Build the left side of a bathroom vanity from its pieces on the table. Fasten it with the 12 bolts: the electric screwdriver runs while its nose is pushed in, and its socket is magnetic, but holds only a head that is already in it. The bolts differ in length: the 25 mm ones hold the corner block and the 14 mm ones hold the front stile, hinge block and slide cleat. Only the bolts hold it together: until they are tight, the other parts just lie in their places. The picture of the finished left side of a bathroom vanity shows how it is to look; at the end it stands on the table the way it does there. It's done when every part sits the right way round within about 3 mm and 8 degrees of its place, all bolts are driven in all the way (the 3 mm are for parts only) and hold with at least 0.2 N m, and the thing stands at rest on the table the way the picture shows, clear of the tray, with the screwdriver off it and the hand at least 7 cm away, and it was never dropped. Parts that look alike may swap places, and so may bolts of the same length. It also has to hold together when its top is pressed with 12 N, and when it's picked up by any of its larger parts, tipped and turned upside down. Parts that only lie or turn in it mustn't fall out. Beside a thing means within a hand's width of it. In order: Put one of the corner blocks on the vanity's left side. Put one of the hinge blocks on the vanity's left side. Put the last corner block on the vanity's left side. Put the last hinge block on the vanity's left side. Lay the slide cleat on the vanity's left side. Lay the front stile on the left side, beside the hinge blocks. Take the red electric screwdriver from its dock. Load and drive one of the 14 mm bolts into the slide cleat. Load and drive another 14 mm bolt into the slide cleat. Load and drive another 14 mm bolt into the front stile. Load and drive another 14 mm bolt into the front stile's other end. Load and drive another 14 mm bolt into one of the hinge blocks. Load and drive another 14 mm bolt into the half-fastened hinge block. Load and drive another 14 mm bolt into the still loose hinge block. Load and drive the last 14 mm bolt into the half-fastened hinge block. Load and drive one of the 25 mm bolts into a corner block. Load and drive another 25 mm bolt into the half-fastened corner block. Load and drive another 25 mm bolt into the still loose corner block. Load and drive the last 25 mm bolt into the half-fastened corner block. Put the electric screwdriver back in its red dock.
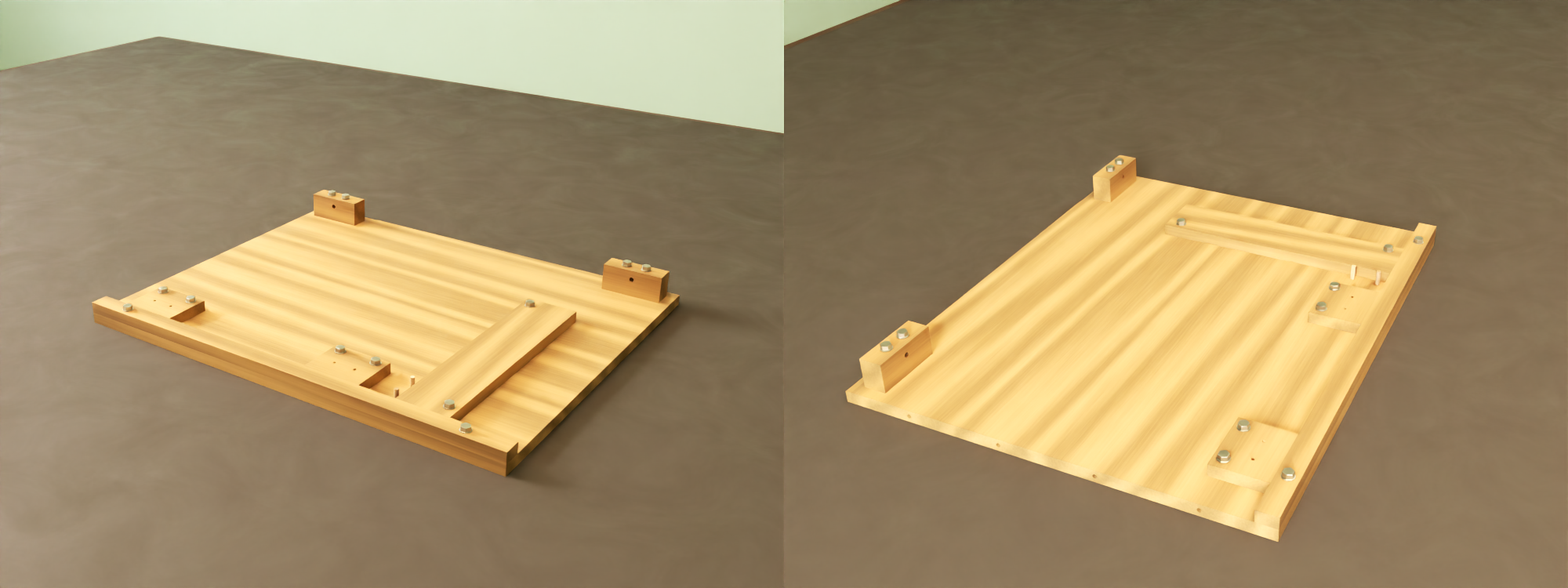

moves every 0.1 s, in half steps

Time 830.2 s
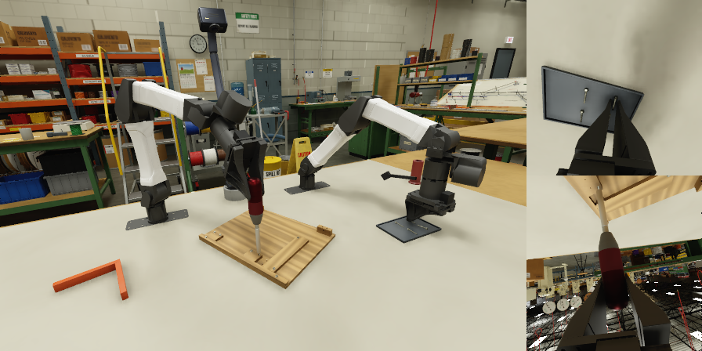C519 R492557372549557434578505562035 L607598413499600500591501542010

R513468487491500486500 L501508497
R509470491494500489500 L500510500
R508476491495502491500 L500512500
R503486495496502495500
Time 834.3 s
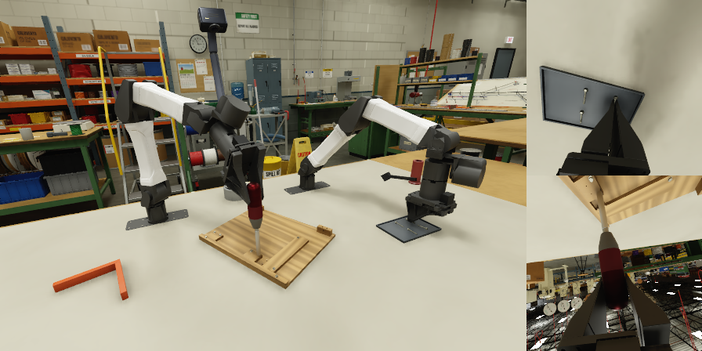C519 R492560373549558435578504563035 L607599413499600500591501542001

R425626548
R424628551532496552500
hold
R422630551
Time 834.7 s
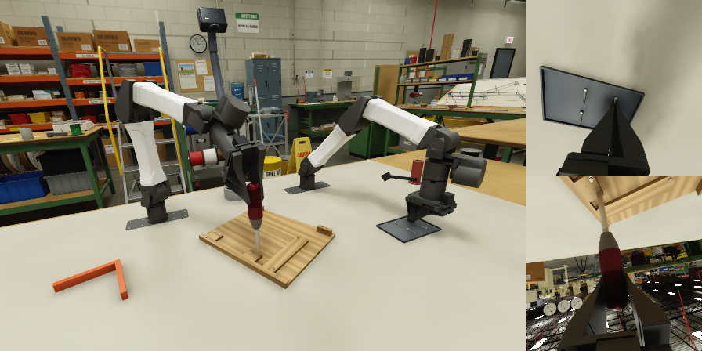C519 R492560373549559435578504563035 L607599413499600500591501542001

R420632552532496552500
R419634554535496554500
R419634554
hold
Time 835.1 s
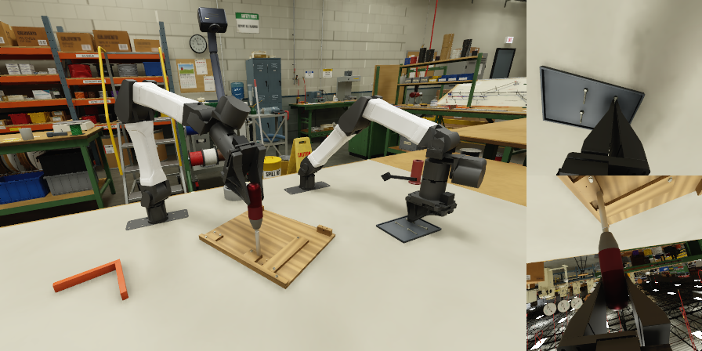C519 R492560373549558436577504563035 L607599413499600500591501542001

hold
hold
hold
hold
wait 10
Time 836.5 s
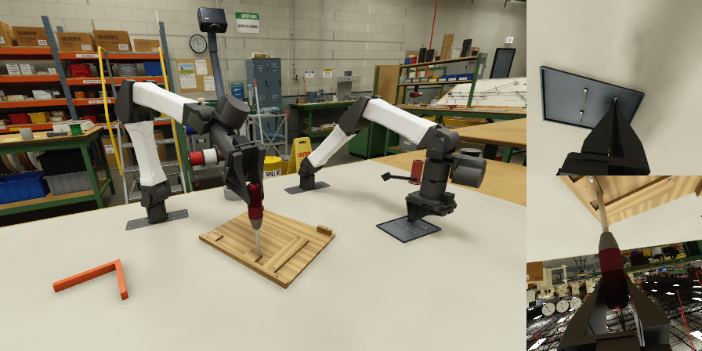C519 R492560373550558436577505564035 L607599413499600500591501542001

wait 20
R420630552
R442600534527498542500
R471560514520498527500
R484536503515498518500
R491516499507500508500
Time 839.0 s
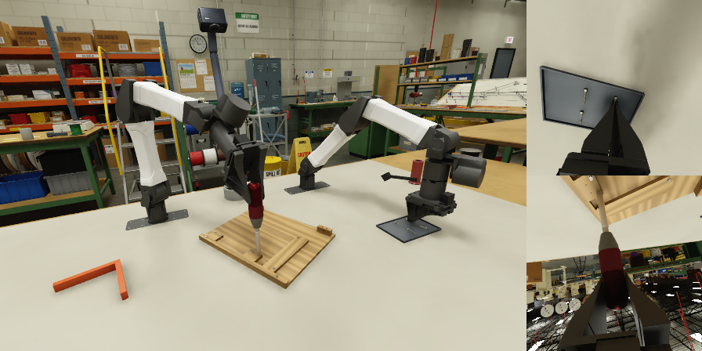C519 R493559372550559436577504564035 L607599413499600500591501542001

R495502497500502500500
R498488494497502492500
R493480492495502485500
R490478495493502479500
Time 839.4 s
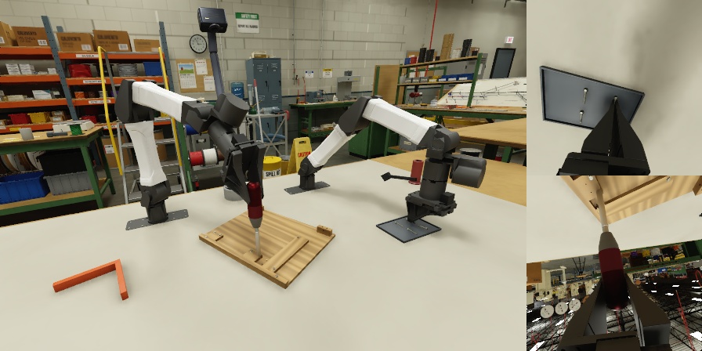C519 R492558372551558436577503564035 L607599413499600500591501542001

R484478495491502473500
R476478497491502467500
R470480497489502461500
R466482499489502460500
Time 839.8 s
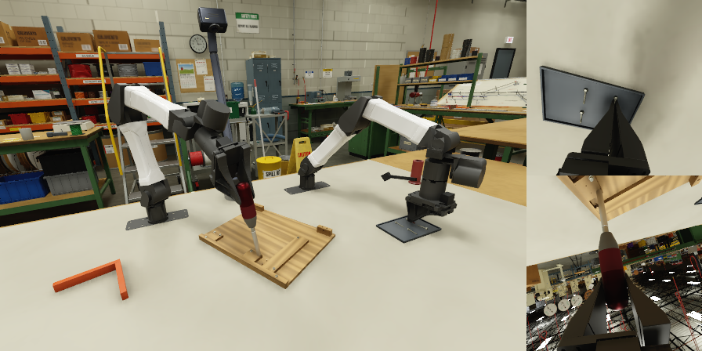C519 R486559373559548435577492564035 L607599413499600500591501542001

R464484499490502459500
R462486500490502459500
R462486500490502457500
R464484499487502456500
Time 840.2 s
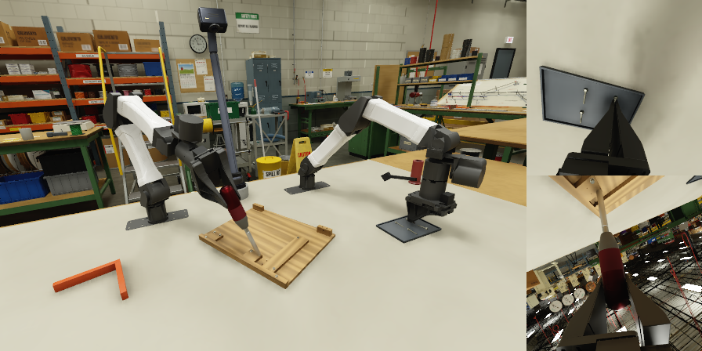C519 R480560374566534434574479564035 L607599413499600500591501542001

R470478497485500456500
R473468496484500457500
R482456496482500458500
R487442494480500460500
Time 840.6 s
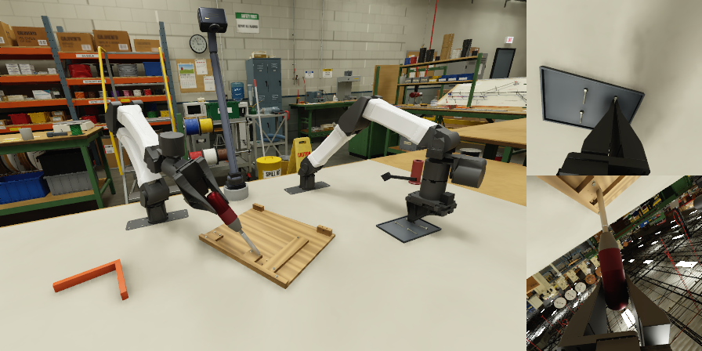C519 R472564375572516432568465564035 L607599413499600500591501542001

R493430492478500461500
R497422491476500460500
R499416490474500460500
R501410491474500460500
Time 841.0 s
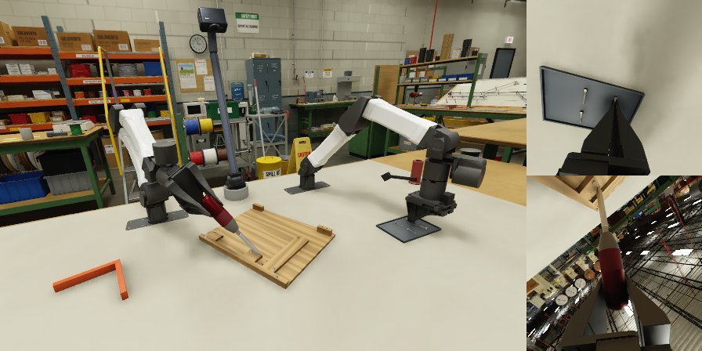C519 R469565375573508432565460565035 L607599413499600500591501542001

R502412493476500466500
hold
hold
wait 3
R505438496485498480500
